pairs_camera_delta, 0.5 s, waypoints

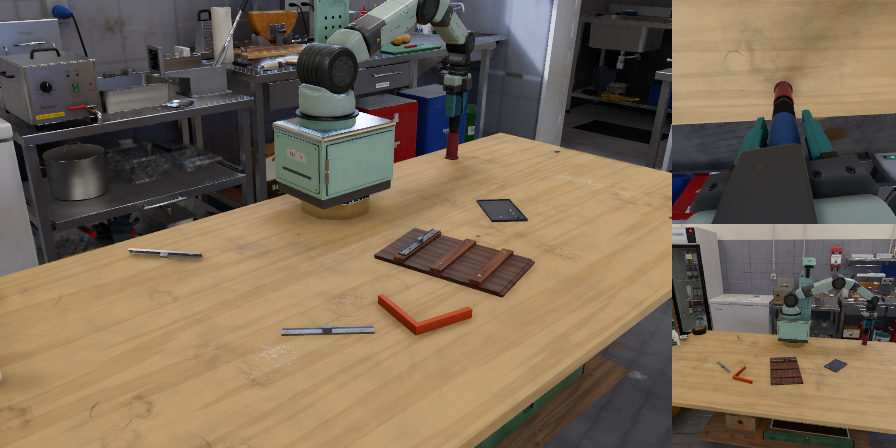R 397 -375 2100, 0 92 39, -66 29 -69, 50. Camera 647, 0 -92 -40

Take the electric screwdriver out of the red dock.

position x=+0 y=+0 z=+0 rotation rx=+0.0 ry=+0.2 rz=-0.3 grip=-50
